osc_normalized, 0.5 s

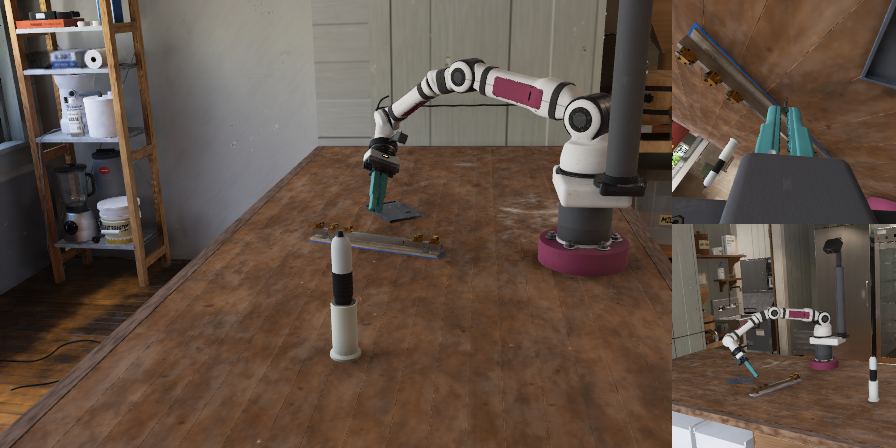R 441 -165 56, 3 70 -71, -84 -37 -40, 6. Camera 206 1356 516, 20 -93 -31, -98 -20 -4

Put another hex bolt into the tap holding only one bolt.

[0.075, 0.315, 0.100, 0.484, 0.130, -0.272, 0.91]
